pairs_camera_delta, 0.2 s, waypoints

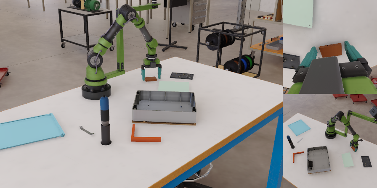R 63 -105 2248, 0 92 39, -97 9 -23, 94. Camera 803, 0 -92 -39

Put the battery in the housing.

position x=+0 y=+7 z=+3 rotation rx=+0.1 ry=+0.0 rz=-0.1
